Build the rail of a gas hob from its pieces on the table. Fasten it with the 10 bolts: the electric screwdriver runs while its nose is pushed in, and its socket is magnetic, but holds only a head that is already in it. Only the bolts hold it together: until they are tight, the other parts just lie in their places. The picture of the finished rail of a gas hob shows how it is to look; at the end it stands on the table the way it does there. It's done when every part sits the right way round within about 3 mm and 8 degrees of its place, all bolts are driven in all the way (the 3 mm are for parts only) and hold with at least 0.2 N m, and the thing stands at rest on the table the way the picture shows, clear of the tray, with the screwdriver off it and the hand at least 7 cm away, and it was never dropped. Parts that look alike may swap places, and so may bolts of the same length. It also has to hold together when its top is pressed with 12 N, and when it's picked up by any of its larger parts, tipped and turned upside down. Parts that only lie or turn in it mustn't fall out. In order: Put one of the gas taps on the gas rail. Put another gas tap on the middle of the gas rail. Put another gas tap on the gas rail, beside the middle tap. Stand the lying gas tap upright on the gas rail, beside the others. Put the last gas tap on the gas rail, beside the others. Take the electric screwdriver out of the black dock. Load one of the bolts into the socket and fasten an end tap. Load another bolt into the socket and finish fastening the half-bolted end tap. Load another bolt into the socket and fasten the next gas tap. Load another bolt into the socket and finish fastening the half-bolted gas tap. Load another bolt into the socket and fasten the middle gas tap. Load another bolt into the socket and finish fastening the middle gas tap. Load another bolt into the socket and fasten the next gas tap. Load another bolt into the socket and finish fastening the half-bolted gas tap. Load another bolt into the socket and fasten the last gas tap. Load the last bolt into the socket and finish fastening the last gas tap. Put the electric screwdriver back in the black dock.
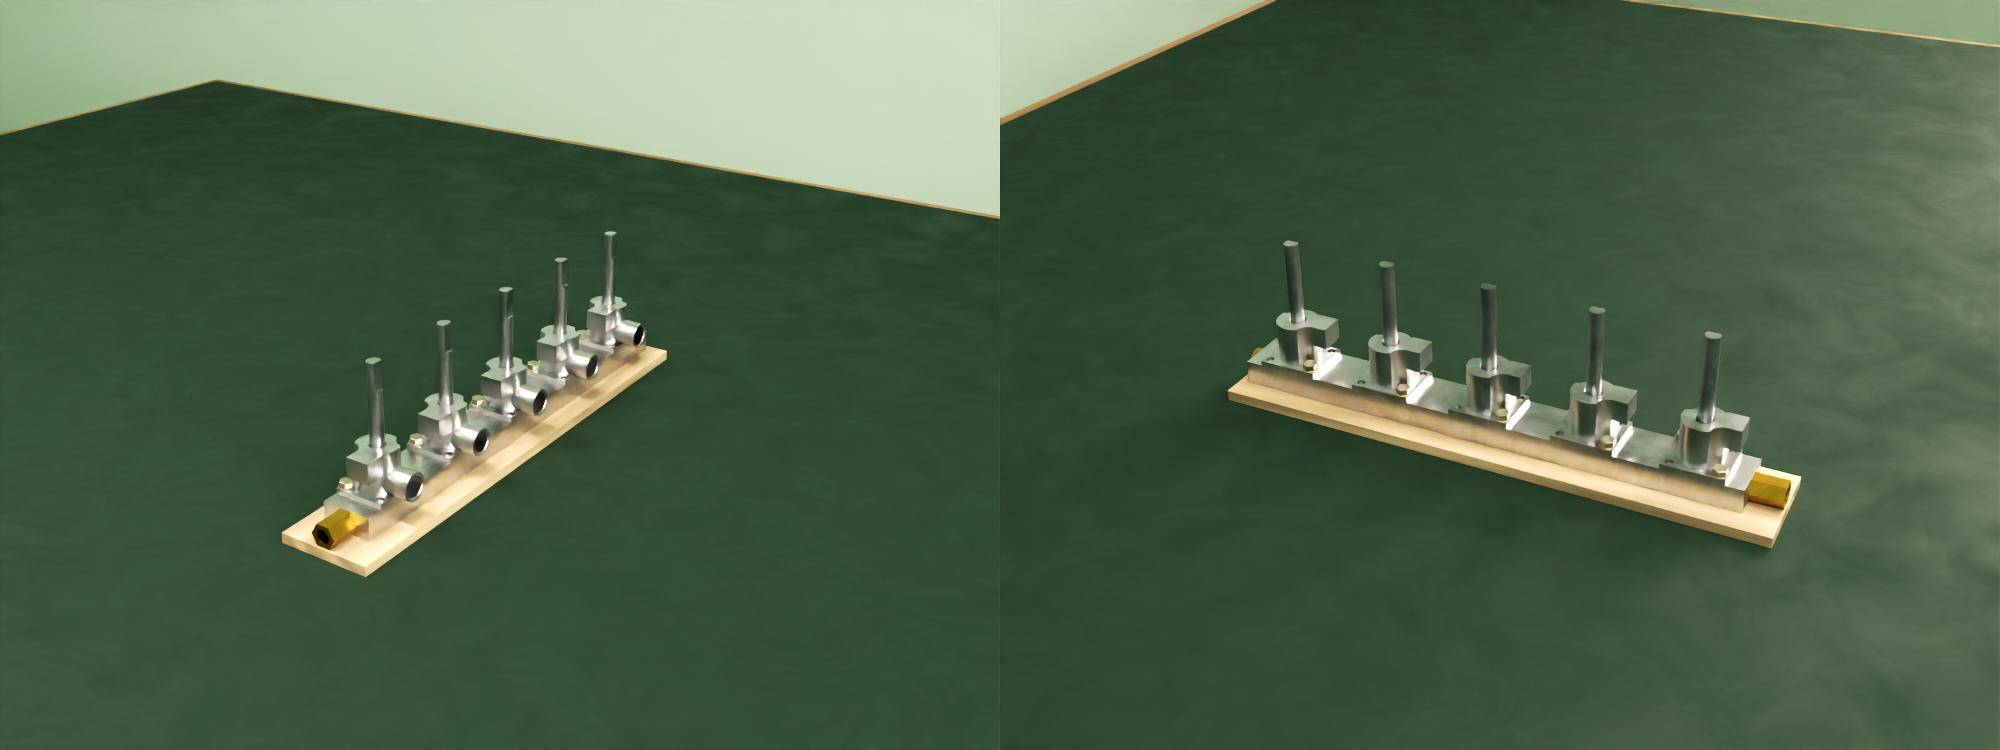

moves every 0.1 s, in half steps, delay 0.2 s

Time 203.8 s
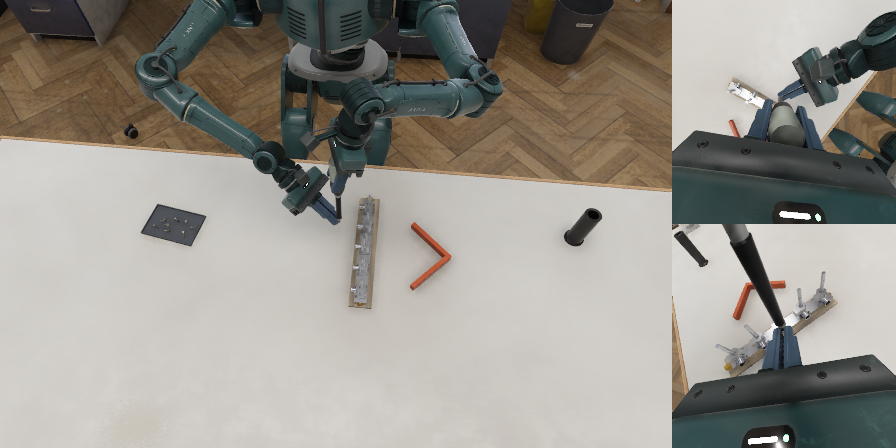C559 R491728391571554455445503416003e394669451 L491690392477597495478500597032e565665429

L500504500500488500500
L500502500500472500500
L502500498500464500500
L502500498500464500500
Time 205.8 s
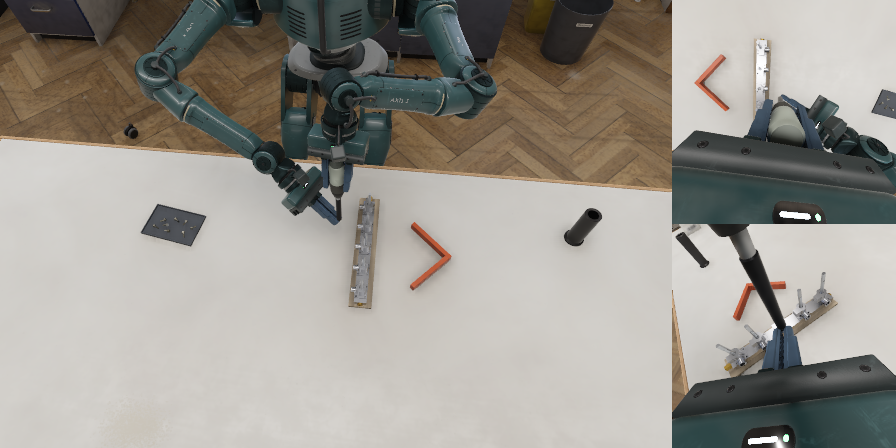C559 R491728391572554455445503416003e394669451 L491691390495597476403500523032e561665428

L500496500502500500500
hold
hold
hold
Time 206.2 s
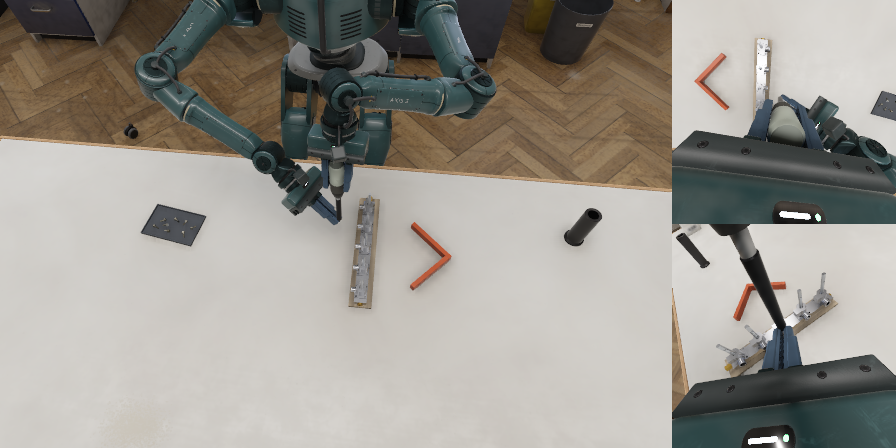C559 R491727391572553455445503416003e394669451 L491691390495597477403500523032e561665428

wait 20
R500502500500500502514
R500502500500500502507
hold
hold
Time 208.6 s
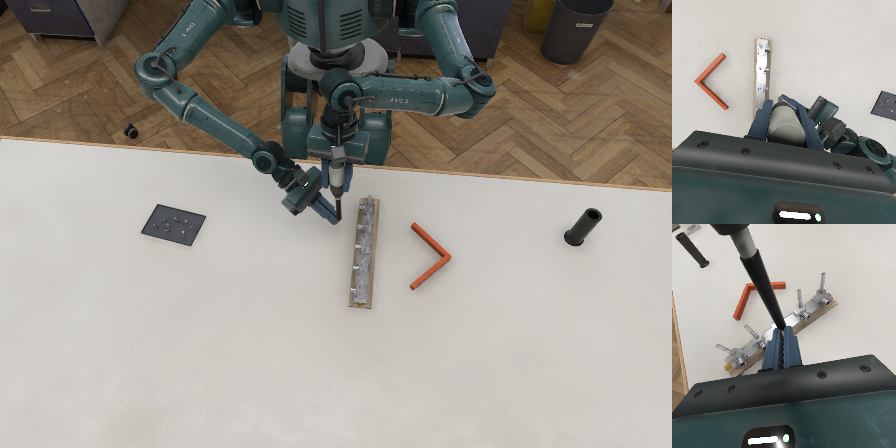C559 R491728391571554455445503416009e394669451 L491691390495597477403500523032e561665428

R494500505502500498500 L502496504
R479506512506504495500 L509488511498504500500e519484504
R467510514511508493500 L521488526498510500500e537478508
R465508510517512486500 L536502548500518500500
R468504506522516481500 L548520563502522500500
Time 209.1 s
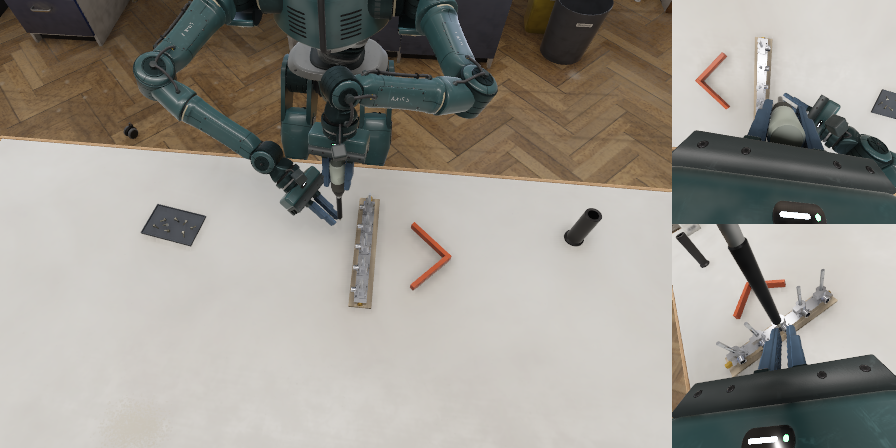C559 R489728392572554456445505417009e392670452 L492690391494597477403500524032e563663429

R470502501524518479500 L552524568502524500500
R472502501522518477500 L548530565502524500500
R472502499522518477500 L536544548500518500500
R472502499522518477500 L522554530500510500500
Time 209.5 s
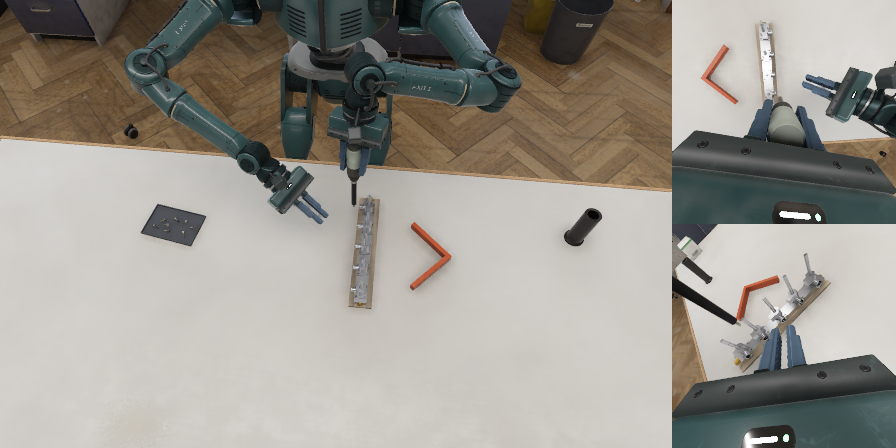C559 R482730393573552455437525426009e387670456 L502693403491597477408500539032e576666433

R470502499522520477500 L510556513
R472504501522520477500 L502552504
R472502499520520478500 L500542502e507512505
R472502499520520478500 L500530500
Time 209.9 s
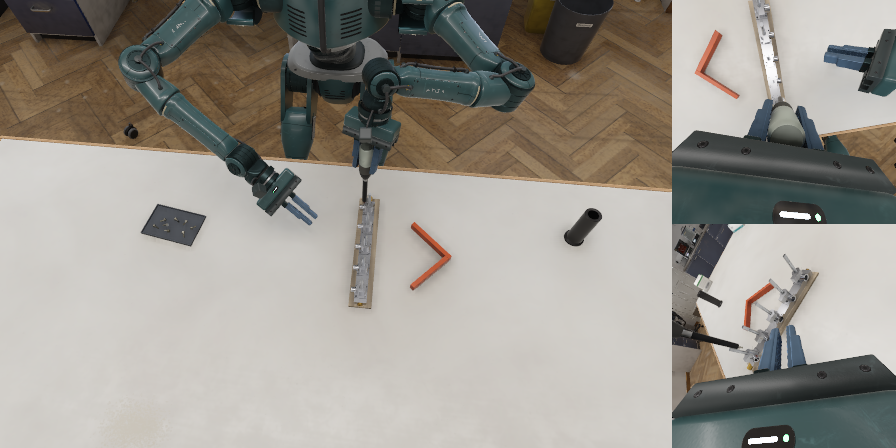C559 R475731393575546453434547442009e382670459 L507704411489597478412500547032e585672439

R472502499520520478500 L498512500500502500500
R470500499520520478500
R470502501520520478500
R470504499518520478500
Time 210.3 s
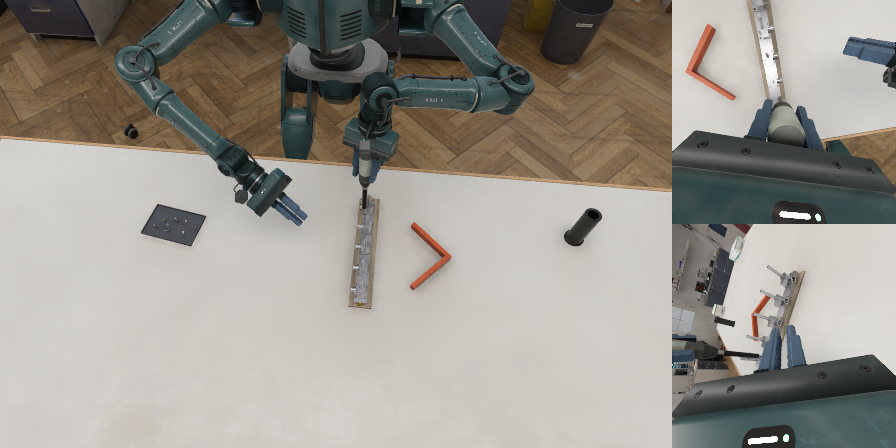C559 R469731393575541448436566461009e378674464 L507711411489597479412500547032e586674440

R470504497518520478500
R470502497517522476500e483526530
R470502499517522476500e482536538
R468504500518522478500
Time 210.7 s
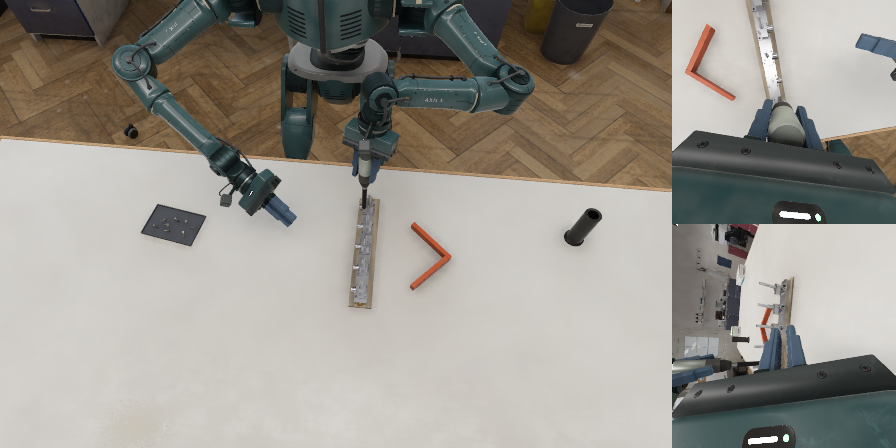C559 R461732393572536441446582484009e373678471 L507711411488597479412500548032e586674440

R468502498516522478500e488522532
R468502500516524478500
R468504500516524478500
R466504498516524478500
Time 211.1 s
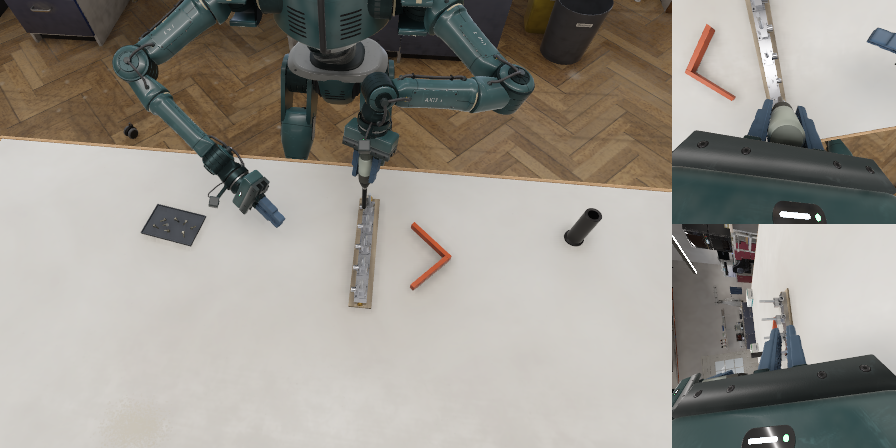C559 R455733393568532435458591501009e371683476 L507711411489597479412500548032e586674440

R466506500516524478500
R466504498516524478500
R466504498516526480500
R466506498516526482500
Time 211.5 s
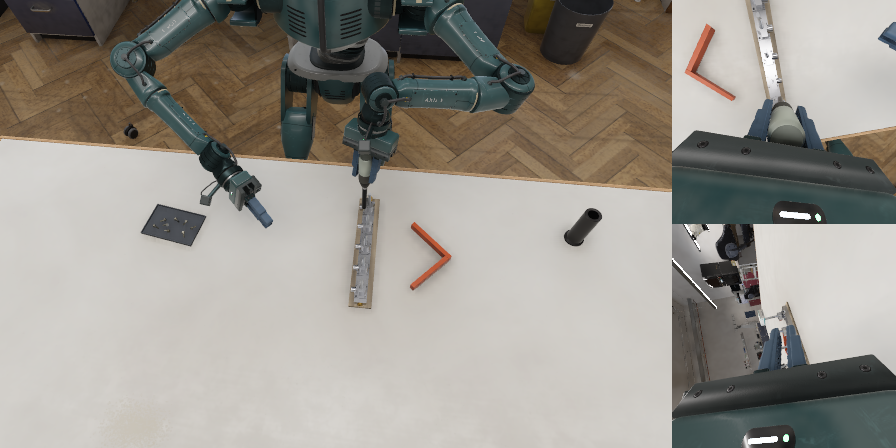C559 R448735393561530426476595519009e368682479 L507711411489597479412500548032e586674440

R464506498516526482500
R462506500516528482500
R464504500516528482500
R464506498516528484500
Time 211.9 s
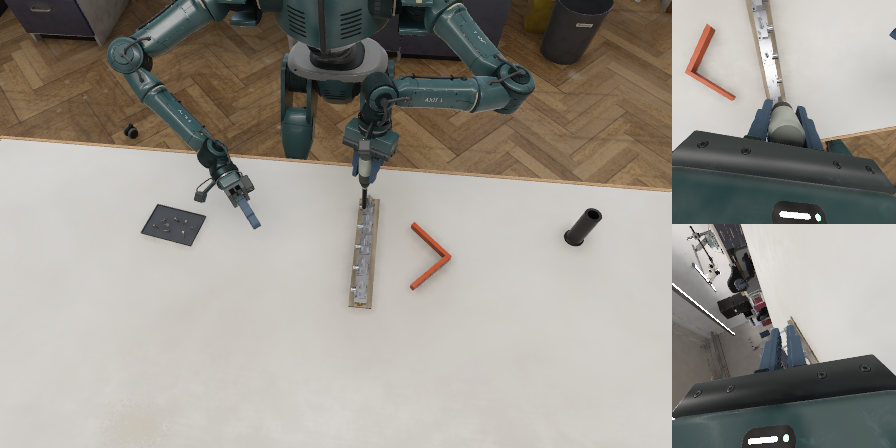C559 R440736393550532419495594534009e367680481 L507711411489597479412500548032e586674440

R462506498516528484500
R462506500516528484500e494482499
R462508500517528486500
R462508500519528488500
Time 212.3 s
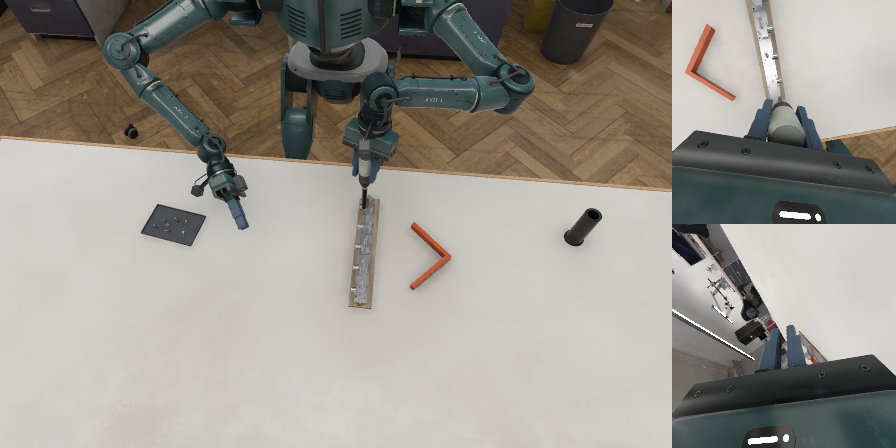C559 R432737393536537414515588544009e365678483 L507711411489597479412500548032e586674440

R462508502521528488500 L500498500
R462508502521528488500
R462510502521526490500
R462510502521526490500
